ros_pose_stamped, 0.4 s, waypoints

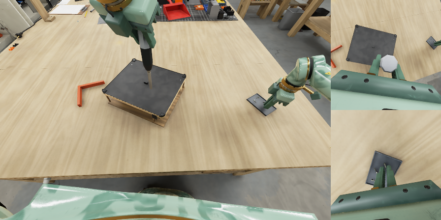R 563 -439 784, -1 0 -100, -94 35 1, 7. L 493 87 1100, 47 -17 -87, -34 -94 0, 28. Base. Camera 172 6 1275, 54 5 -84, 9 -100 0
right_pose: {position: {x: 0.5631, y: -0.4390, z: 0.7840}, orientation: {x: 0.570, y: -0.822, z: -0.002, w: 0.002}}
right_gripper: {position: 0.0071}
left_pose: {position: {x: 0.4928, y: 0.0871, z: 1.0999}, orientation: {x: 0.951, y: -0.168, z: 0.254, w: 0.043}}
left_gripper: {position: 0.0283}
base: {forward: 0.0000, left: 0.0000, turn_left: 0.000}

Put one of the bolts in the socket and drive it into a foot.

right_pose: {position: {x: 0.5638, y: -0.4392, z: 0.7746}, orientation: {x: 0.567, y: -0.824, z: 0.003, w: 0.001}}
right_gripper: {position: 0.0086}
left_pose: {position: {x: 0.4924, y: 0.0872, z: 1.1009}, orientation: {x: 0.951, y: -0.168, z: 0.255, w: 0.043}}
left_gripper: {position: 0.0000}
base: {forward: -0.0001, left: -0.0002, turn_left: -0.001}
